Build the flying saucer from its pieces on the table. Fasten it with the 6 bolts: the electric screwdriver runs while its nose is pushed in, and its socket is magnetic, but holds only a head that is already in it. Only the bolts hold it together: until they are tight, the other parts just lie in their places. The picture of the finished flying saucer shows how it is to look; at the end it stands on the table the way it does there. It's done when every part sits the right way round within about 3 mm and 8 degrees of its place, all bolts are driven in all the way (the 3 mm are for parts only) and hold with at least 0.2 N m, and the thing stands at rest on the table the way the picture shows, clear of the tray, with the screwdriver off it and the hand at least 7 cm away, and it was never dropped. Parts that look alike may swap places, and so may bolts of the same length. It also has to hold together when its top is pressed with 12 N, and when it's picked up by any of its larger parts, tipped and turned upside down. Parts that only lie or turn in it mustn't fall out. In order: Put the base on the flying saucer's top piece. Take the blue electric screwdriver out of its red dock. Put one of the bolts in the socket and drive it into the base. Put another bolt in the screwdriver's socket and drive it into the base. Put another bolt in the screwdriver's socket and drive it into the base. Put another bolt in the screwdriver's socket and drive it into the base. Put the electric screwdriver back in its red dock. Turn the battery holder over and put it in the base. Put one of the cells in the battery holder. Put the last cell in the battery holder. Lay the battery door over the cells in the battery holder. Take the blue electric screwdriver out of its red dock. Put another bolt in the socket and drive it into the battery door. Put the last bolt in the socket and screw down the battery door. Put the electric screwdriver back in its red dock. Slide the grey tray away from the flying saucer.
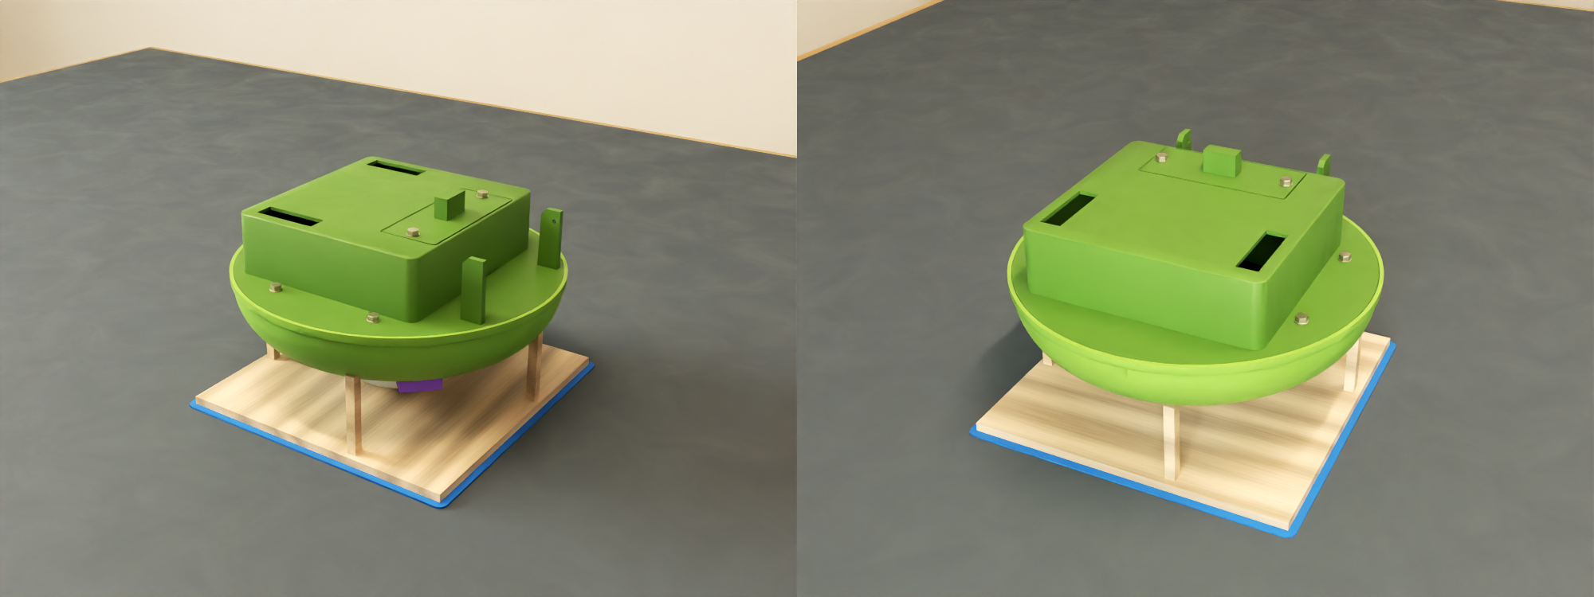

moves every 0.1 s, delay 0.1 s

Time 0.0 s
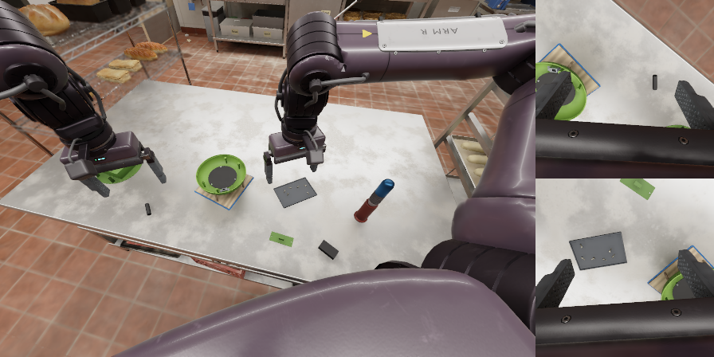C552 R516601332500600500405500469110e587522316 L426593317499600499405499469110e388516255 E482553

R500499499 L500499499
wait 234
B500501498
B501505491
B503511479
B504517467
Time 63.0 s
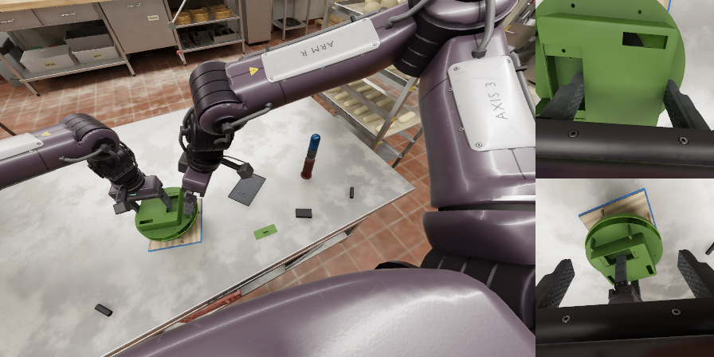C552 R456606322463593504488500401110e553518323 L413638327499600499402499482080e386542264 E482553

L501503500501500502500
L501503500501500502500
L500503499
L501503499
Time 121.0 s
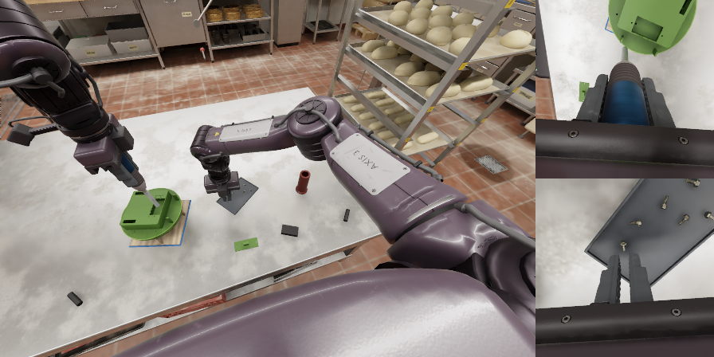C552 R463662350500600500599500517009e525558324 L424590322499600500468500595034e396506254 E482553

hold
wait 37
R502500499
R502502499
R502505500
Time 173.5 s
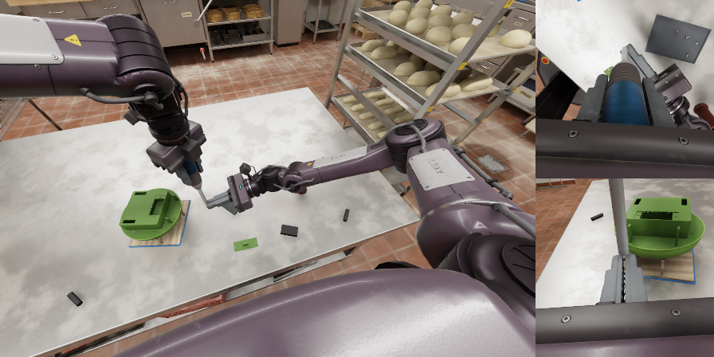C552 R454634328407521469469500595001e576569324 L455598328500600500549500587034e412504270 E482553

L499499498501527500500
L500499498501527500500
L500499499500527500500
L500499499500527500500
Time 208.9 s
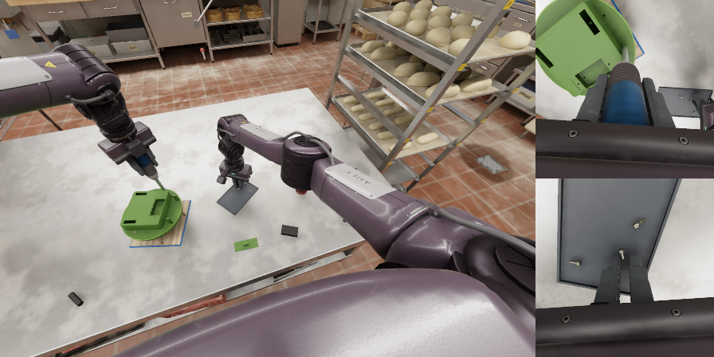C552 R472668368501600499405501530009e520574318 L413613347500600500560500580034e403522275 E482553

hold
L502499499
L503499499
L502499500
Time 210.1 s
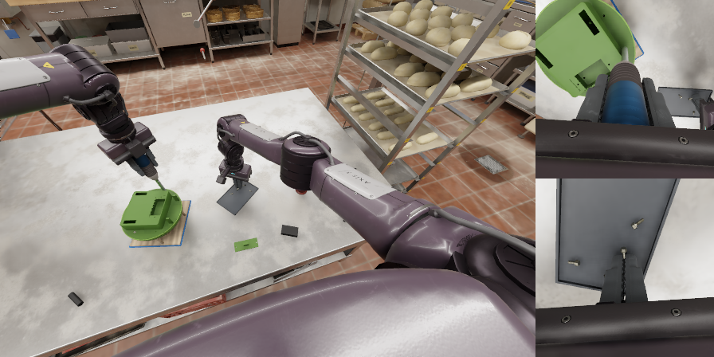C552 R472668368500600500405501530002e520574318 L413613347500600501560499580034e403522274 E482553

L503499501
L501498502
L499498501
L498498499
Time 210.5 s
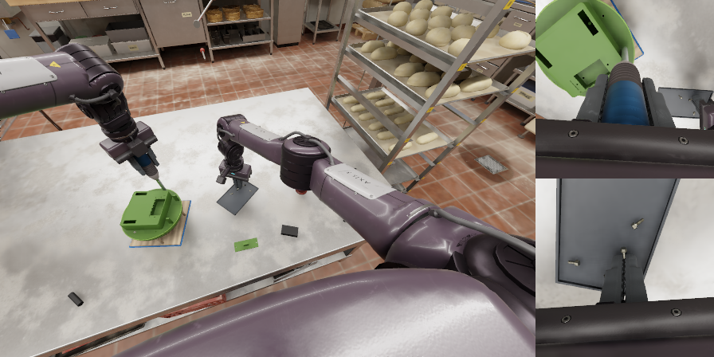C552 R472668368500600499405501530002e520574318 L413613348500600500560500580034e404522276 E482553

L498498496
L500498496
L502500498
L503500500
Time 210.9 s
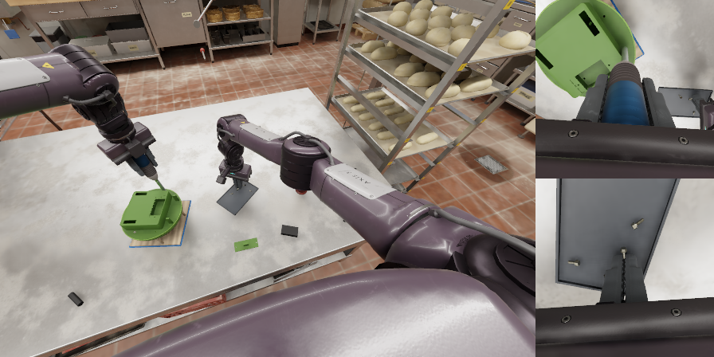C552 R472668368500600500405501530002e520574318 L413613347501600501560499580034e403522274 E482553

hold
hold
hold
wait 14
L501500499
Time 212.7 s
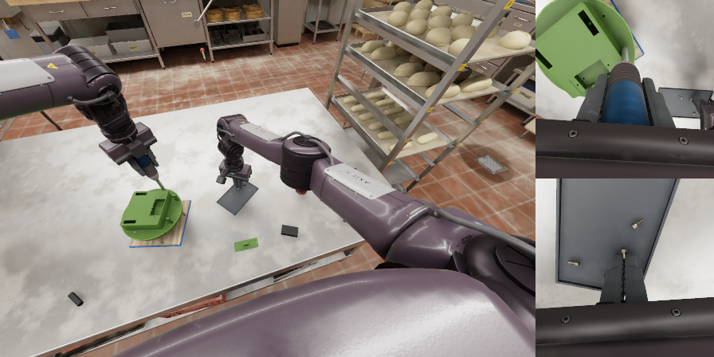C552 R472668368500600499405501530002e520574318 L413614347500600500560500580034e403522275 E482553

L501502499
L501503499
L501504499
L501505499
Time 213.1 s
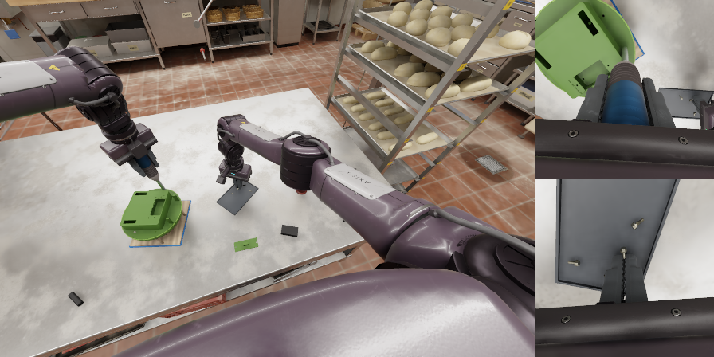C552 R472668368500600500405500530002e520574318 L413615347500600500560500580034e403523276 E482553

L501504499
L501504499
hold
hold
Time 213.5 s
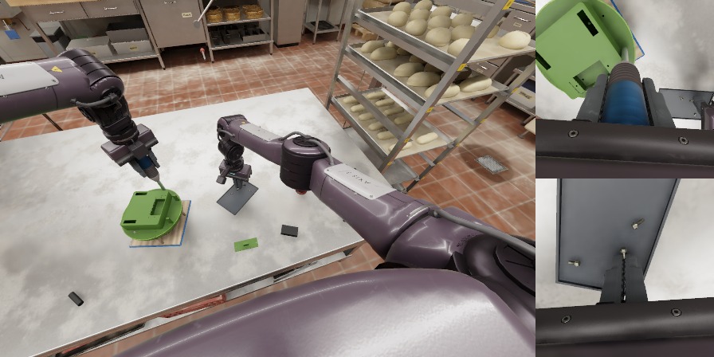C552 R472668368500600500405500530002e520574318 L413615348500600500560500580034e403523276 E482553

hold
L501504499
hold
hold
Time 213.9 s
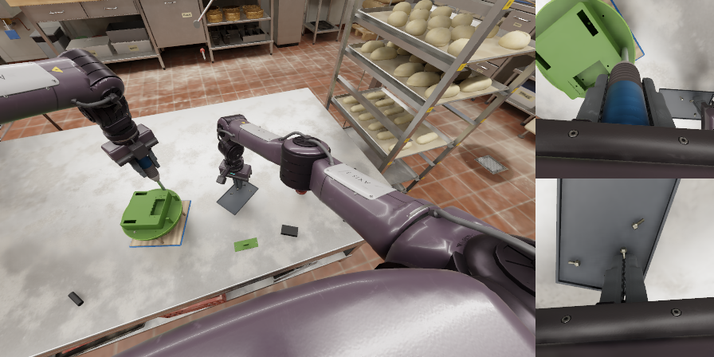C552 R472668368500600500405500530002e520574318 L413615348500600500560500580034e403523276 E482553

hold
hold
hold
hold
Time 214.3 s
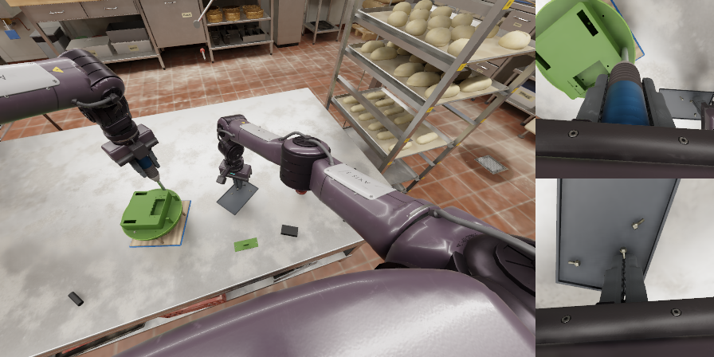C552 R472668368500600500405500530002e520574318 L413615348500600500560500580034e403523276 E482553

hold
hold
L501504498
hold
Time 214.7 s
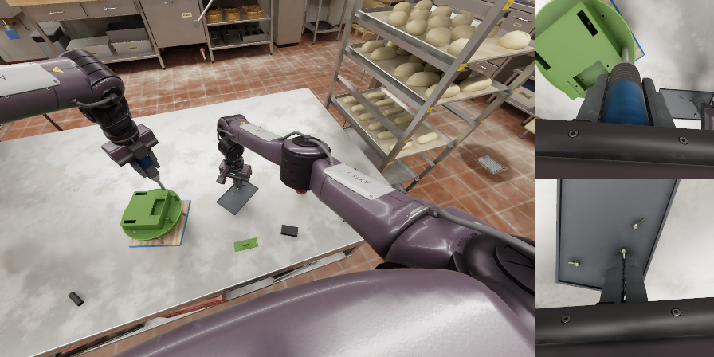C552 R472668368500600500405500530002e520574318 L413616348500600500560500580034e403523276 E482553

hold
hold
hold
hold
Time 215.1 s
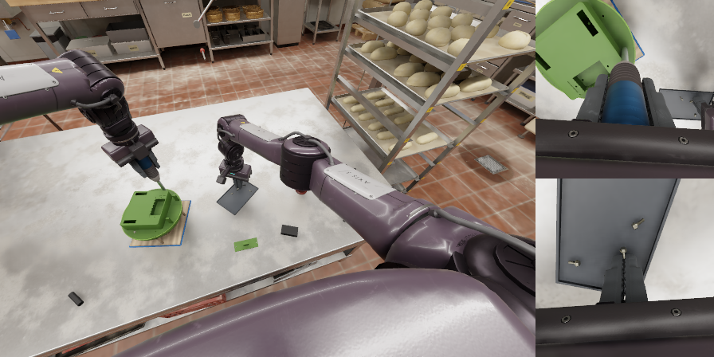C552 R472668368500600500405500530002e520574318 L413616348500600500560500580034e403523276 E482553

L501504499
hold
hold
hold
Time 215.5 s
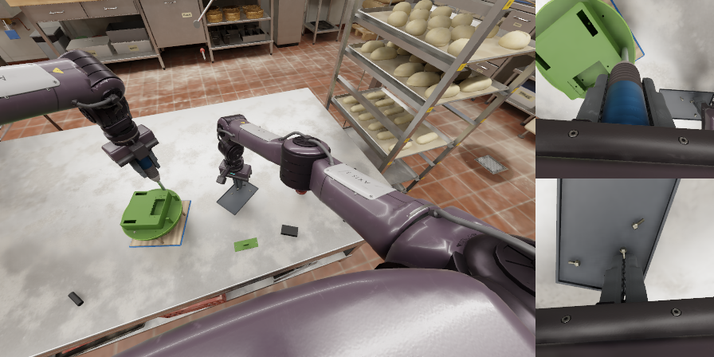C552 R472668368500600500405500530002e520574318 L413616348500600500560500580034e403523276 E482553

hold
hold
hold
hold
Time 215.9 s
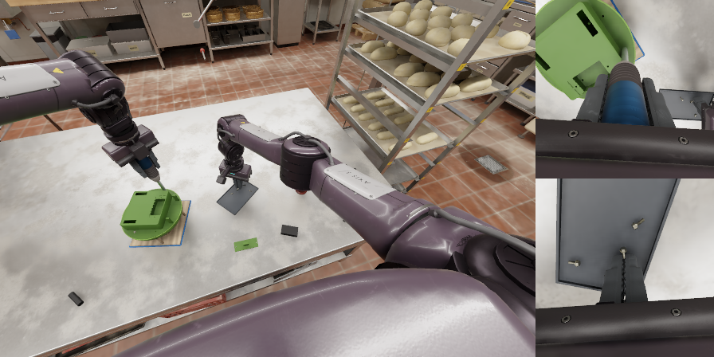C552 R472668368500600500405500530002e520574318 L413616348500600500560500580034e403523276 E482553

hold
hold
hold
hold
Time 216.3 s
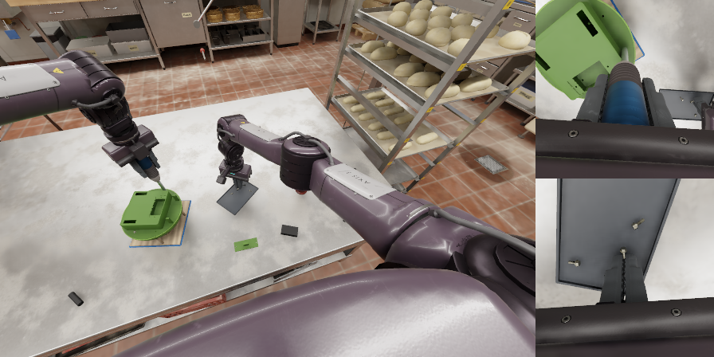C552 R472668368500600500405500530002e520574318 L413616348500600500560500580034e403523276 E482553

hold
hold
hold
hold
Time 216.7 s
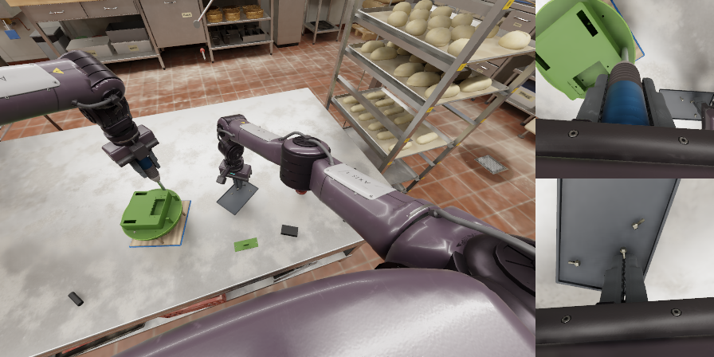C552 R472668368500600500405500530002e520574318 L413616348500600500560500580034e403523276 E482553

hold
L501504499
hold
hold
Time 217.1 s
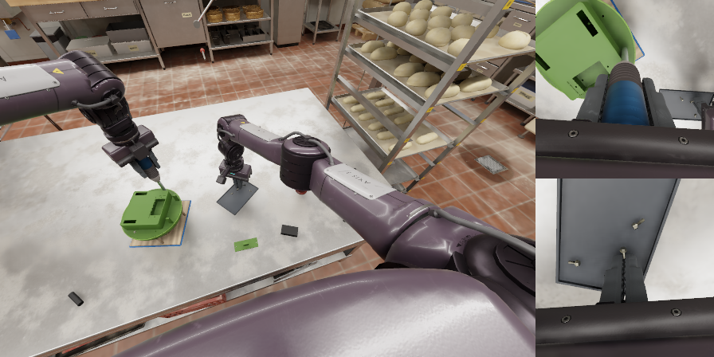C552 R472668368500600500405500530002e520574318 L413616348500600500559500580034e403523276 E482553

hold
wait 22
R503498497 L501501499
R503496497500499501500 L501499499
R502492496500493502500 L501494499
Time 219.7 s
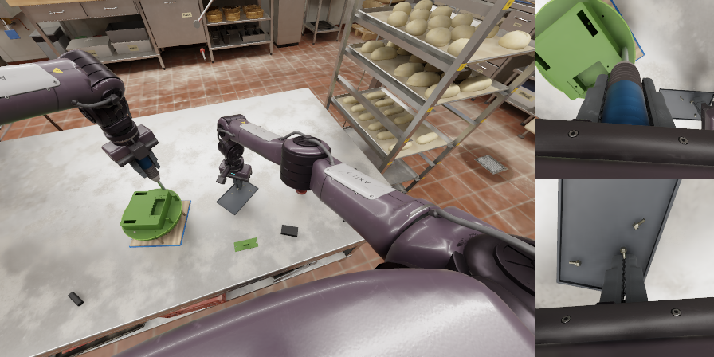C552 R472668368500600500405500530002e520574318 L413616348500600500560500580034e403523276 E482553

R501489494499486504500 L501487499
R499488491499476507500e522496511 L503477500501499500500
R498489488500466509500 L507469499501496500500
R497490486501460511500 L516469496500489500500
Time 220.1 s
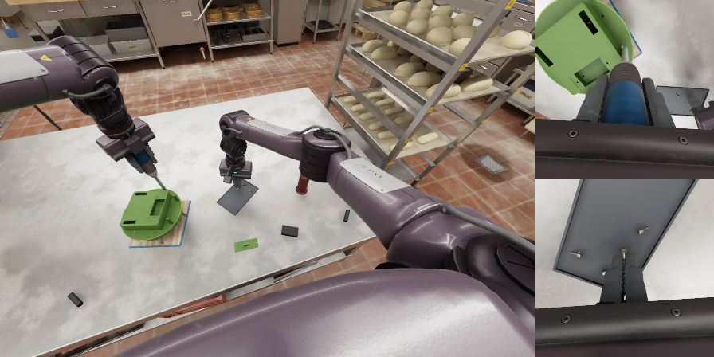C553 R472664365493600498400493501002e531574322 L414609347500600501558499581034e404521274 E482553

R496491486502457512500 L525471494500481500500
R496492487504456513500 L535474491500473500500e512489501
R495491487506456514500e522495505 L542478488499467500500e516484501
R495490487508456515500 L546479486499464500500e519482501
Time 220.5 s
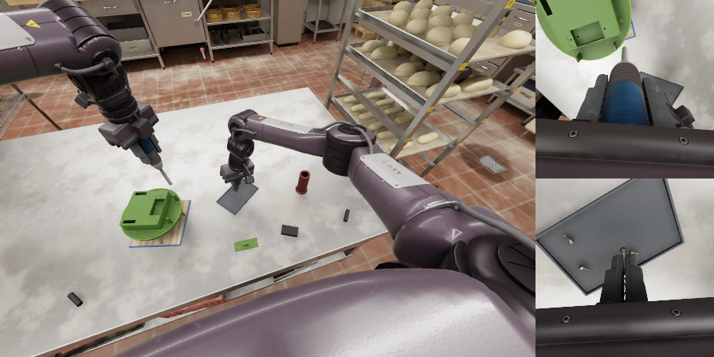C553 R469660360478597493423478440002e543573325 L426597345500600501528499596034e406515273 E482553

R495491487509456516500 L547480485500464500500e519482500
R496492486511457516500 L542486484500468500500e516487500
R495491487514459516500 L536493485500475500500e513491502
R494491487516460517500 L527501486500485500500e509495502
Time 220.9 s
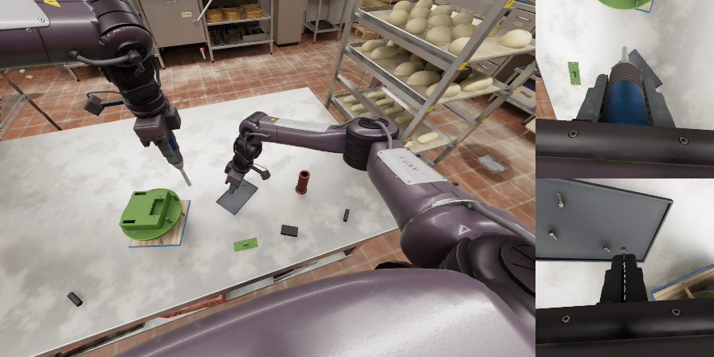C552 R466656355461591487483479404002e553570327 L444590339499600501478499598034e412507272 E482553

R494490487517460518500 L519507487500493499500
R494490487518461518500 L512507490500497499500
R494491487520462518500 L506504493
R495491487522463519500 L502502496
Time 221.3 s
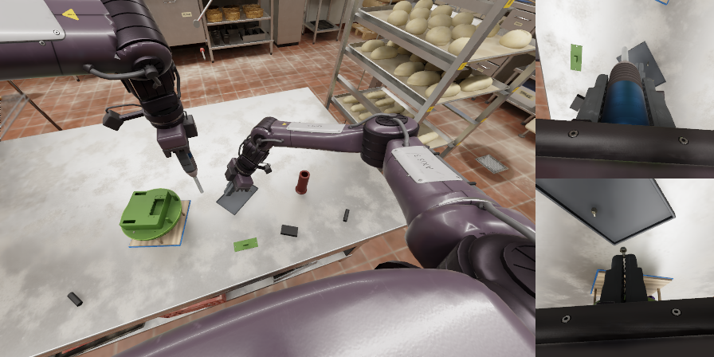C552 R463652349447583482544509411002e562568327 L452593335499600501468499595034e413506272 E482553

R495490487523465520500
R495490487525466520500e511494499 L500498498
R495490488526467521500
R495490488528469521500
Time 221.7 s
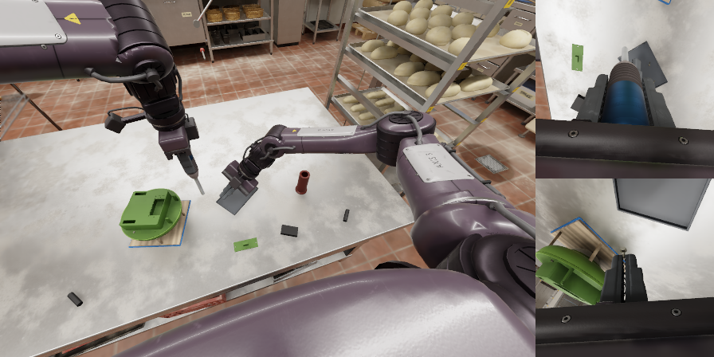C552 R460648344432570478572558463002e570566326 L452594334499600500468499595034e412507272 E482553

R495490487529470521500
R495490487530472522500
R495490487531473523500
R495490487532475523500
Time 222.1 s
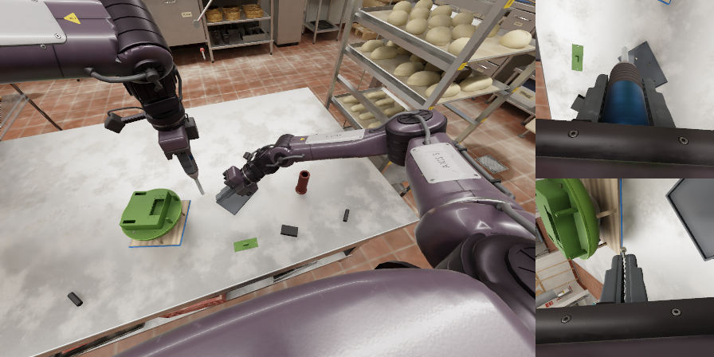C552 R458644339422558475555581518002e573565326 L452594334499600500468499595034e413507272 E482553

R495489488534477523500e501498500
R496489487535478523500
R496489487535480523500
R496490487535482524500
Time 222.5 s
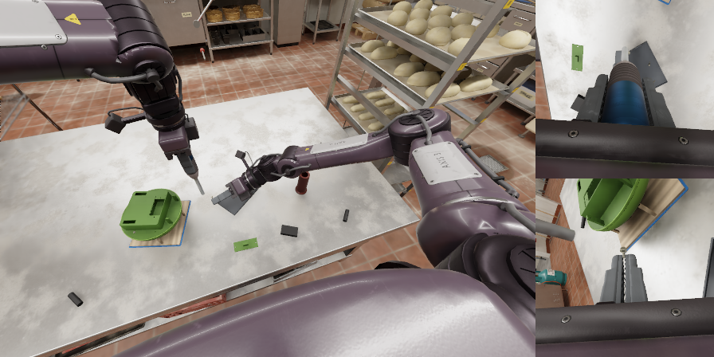C552 R456640334414543472511569572002e575565325 L452594334499600501468499595034e412507272 E482553

R496490488536484524500
R496491488534487522500
R497492489530490519500
R498493492522493514500
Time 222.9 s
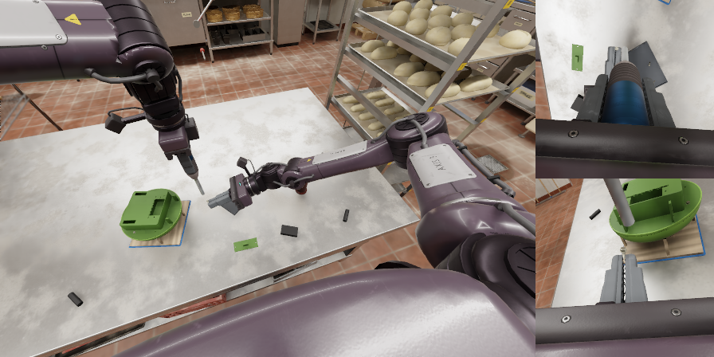C552 R455636329408527471476521595002e575566325 L452594334499600500468499595034e412507272 E482553

R498495495514495509500
R499497497507498505500
hold
hold
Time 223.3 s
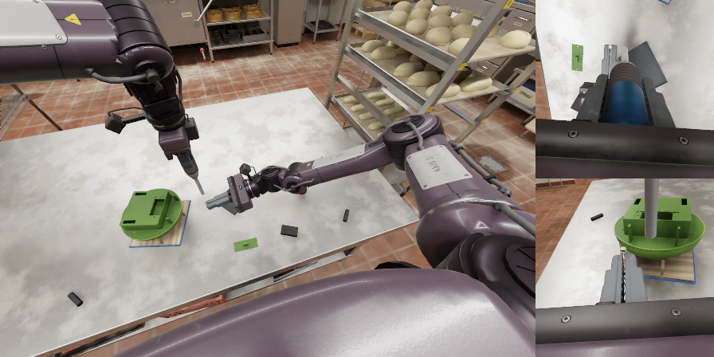C552 R454634327407521470469500595002e574567325 L452594334499600500468499595034e413507272 E482553

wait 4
R500499499501500500500
hold
hold
hold
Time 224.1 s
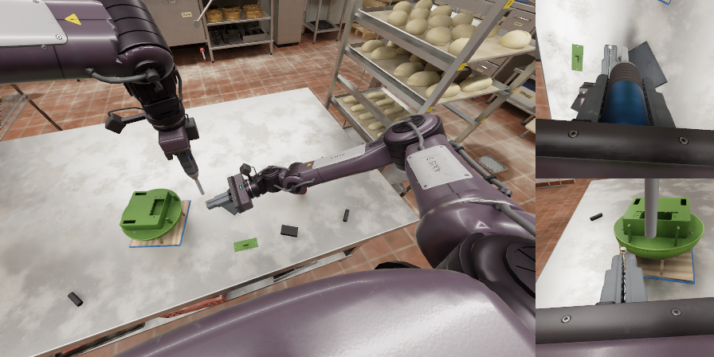C552 R454634328407521470469500595002e575567325 L452594334499600500468499595034e412507272 E482553

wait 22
L502499494
L504500489
L505501486e499499497
Re495500502 L505502486
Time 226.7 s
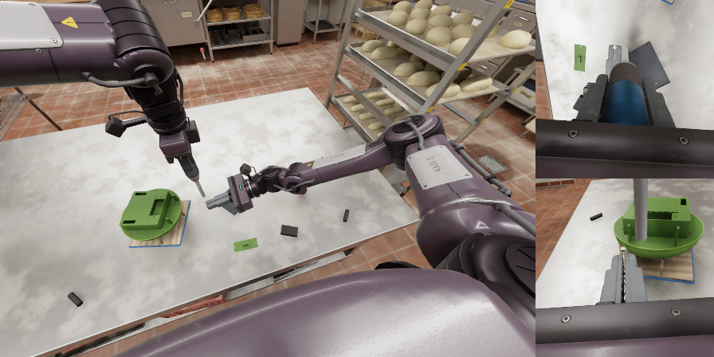C552 R454634328407521470469500595002e575567325 L454594331499600501468499595034e412507271 E482553

L504502489
R499499499 L502502493
L500502497
L500501498
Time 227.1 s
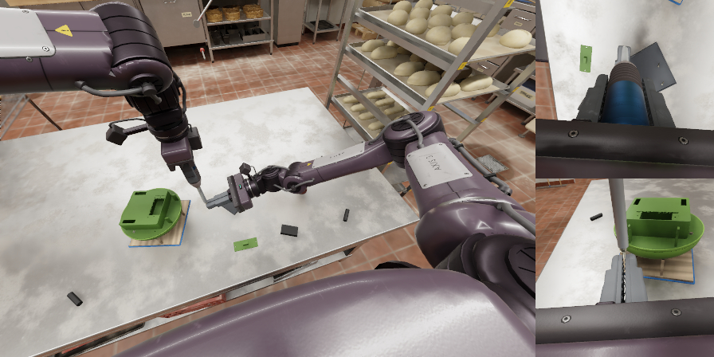C552 R454634328407522470469500595002e574566325 L455595328499600501468499595034e410506270 E482553

L500500499
L500500499
hold
L499499498
L500499498500503500500
